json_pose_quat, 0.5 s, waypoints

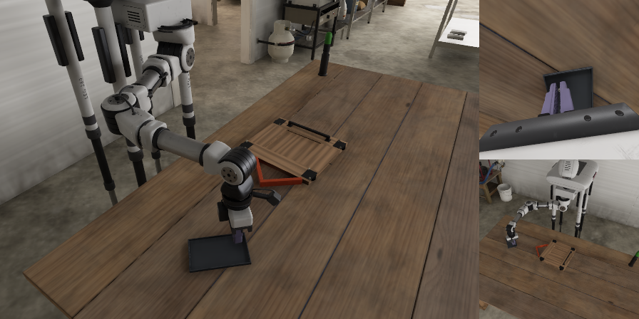R 725 -345 29, 0 0 -100, 72 -69 0, 6. Base. Camera 1026 -788 672, -44 66 -60, 83 56 0
{"arm": {"position": [0.725, -0.345, 0.029], "rotation": [0.001, 0.920, 0.392, -0.002], "gripper": 0.006}, "base": [0.000, 0.000, 0.000]}

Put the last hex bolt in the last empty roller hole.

{"arm": {"position": [0.724, -0.350, 0.029], "rotation": [-0.003, 0.726, 0.687, -0.002]}}
